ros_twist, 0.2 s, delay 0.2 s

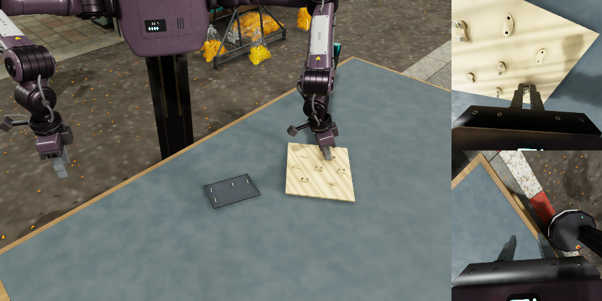R 504 -331 156, 0 0 -100, -100 0 0, 44. L 491 443 29, 3 33 -95, -98 18 3, 13. Base. Camera 1271 -79 772, -75 18 -64, 24 97 -1

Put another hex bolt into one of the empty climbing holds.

right_twist: {linear: {x: 0.000, y: 0.000, z: 0.000}, angular: {x: 0.00, y: 0.00, z: 0.00}}
right_gripper: {position: 0.044}
left_twist: {linear: {x: 0.005, y: -0.058, z: 0.091}, angular: {x: -0.07, y: -0.29, z: 0.29}}
left_gripper: {position: 0.013}
cmd_vel: {linear: {x: 0.000, y: 0.000}, angular: {z: 0.00}}
